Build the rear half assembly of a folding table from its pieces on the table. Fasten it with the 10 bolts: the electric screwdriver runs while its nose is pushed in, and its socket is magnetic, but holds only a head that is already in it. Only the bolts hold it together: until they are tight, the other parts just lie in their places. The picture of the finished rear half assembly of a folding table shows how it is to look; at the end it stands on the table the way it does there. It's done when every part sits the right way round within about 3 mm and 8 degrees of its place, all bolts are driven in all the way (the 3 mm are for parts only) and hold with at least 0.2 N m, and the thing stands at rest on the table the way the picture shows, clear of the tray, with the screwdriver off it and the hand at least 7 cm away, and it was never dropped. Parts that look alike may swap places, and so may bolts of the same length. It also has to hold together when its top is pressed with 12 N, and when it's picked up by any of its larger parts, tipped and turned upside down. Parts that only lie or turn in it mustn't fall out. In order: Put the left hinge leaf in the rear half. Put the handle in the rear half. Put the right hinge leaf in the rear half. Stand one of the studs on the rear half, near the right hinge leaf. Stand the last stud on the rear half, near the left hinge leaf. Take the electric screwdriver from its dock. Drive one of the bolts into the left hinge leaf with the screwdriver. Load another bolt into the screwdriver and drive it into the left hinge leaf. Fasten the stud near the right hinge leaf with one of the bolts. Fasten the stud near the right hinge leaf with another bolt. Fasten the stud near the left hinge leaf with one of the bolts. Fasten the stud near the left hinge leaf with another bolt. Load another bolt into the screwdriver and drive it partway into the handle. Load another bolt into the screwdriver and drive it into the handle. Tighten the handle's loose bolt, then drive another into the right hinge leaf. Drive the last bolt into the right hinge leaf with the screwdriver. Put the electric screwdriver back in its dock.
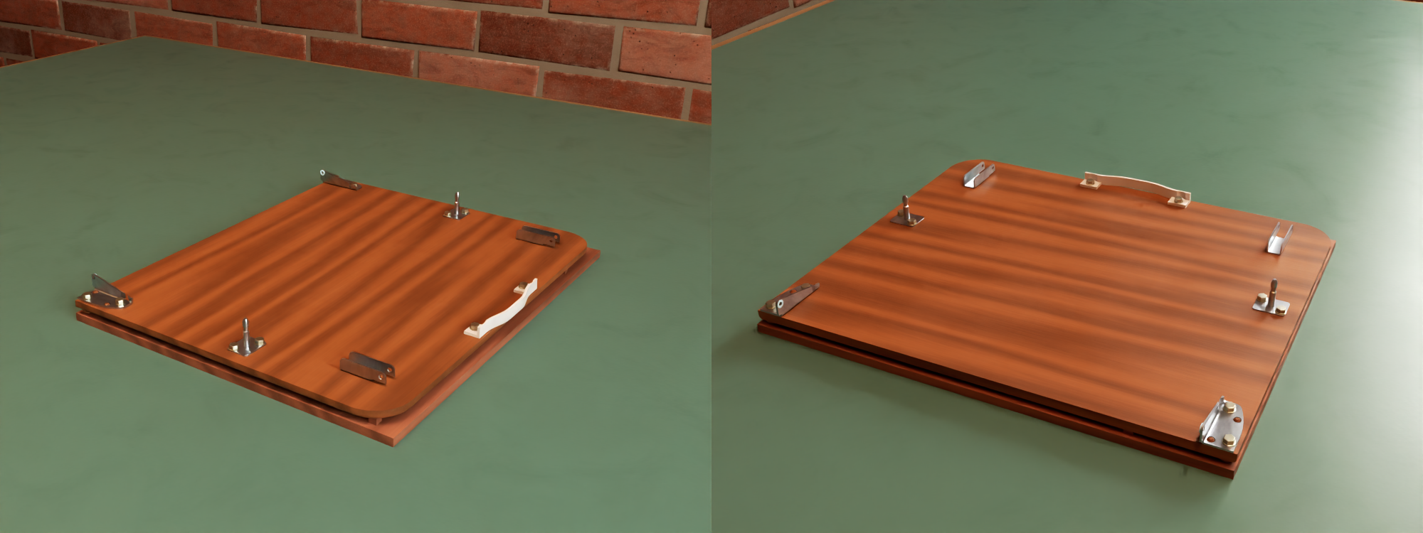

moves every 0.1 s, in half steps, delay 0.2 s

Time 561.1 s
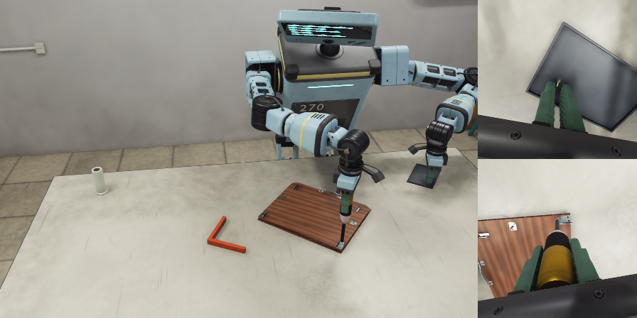C531 R572708519500600499456499410035e515651571 L672745605500600500527500596008e720668661

hold
L502502499500500500492
hold
hold
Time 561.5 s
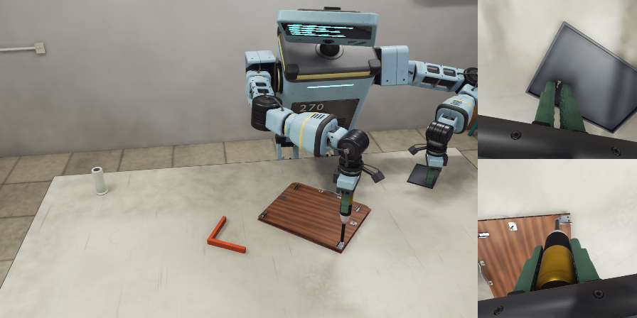C531 R572708519500600499456499410035e515651571 L673745605500600500527500596003e720668661

hold
hold
hold
R499510503
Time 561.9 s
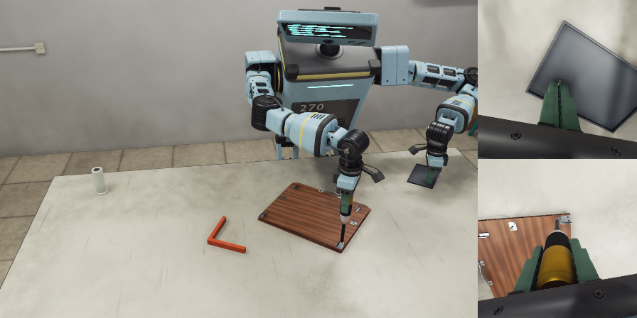C531 R572708519500600499456500410035e515651571 L673745605500600500527500596001e720668661

hold
hold
R500510500
hold
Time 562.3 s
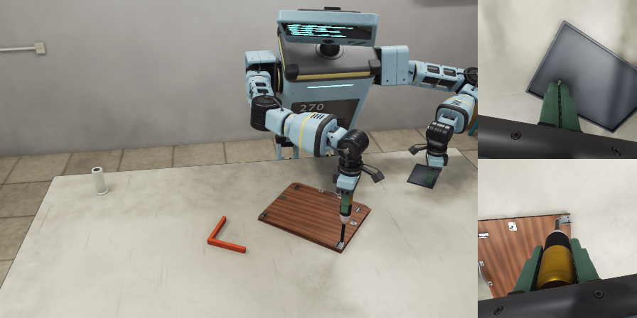C531 R572708520501600499456499410035e514651571 L673745605500600500527500596001e720668661

hold
hold
hold
hold
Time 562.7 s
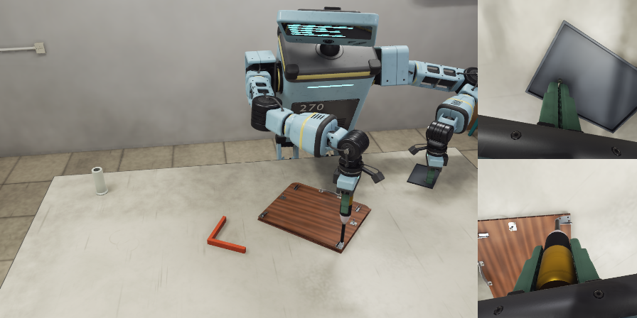C531 R572708520500600499456499410035e514651571 L673745605500600500527500596002e720668661

hold
R498510501
hold
R498510501
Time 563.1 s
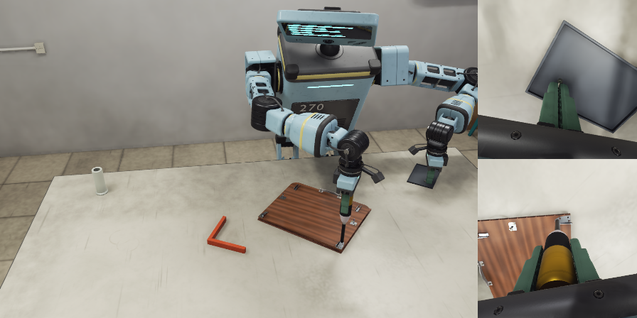C531 R572708520500600499456499410035e514651571 L673745605500600500527500596002e720668661

hold
R500510500
hold
hold
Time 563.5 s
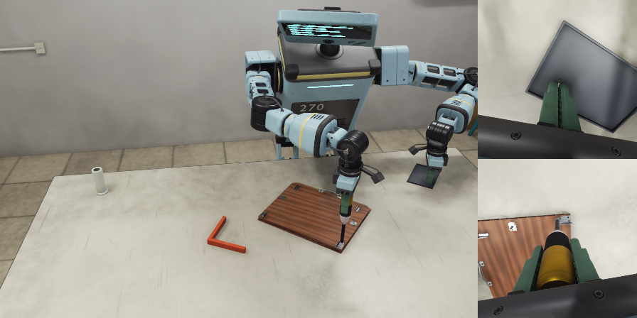C531 R572708519501600499456500410035e514651571 L673745605500600500527500596002e720668661

hold
hold
hold
hold
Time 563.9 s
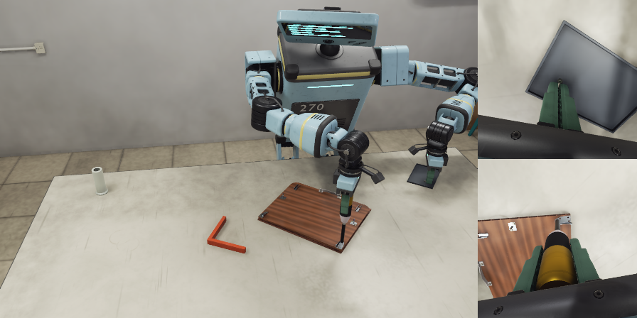C531 R572708519500600499456499410035e514651571 L673745605500600500527500596002e720668661

hold
hold
hold
hold
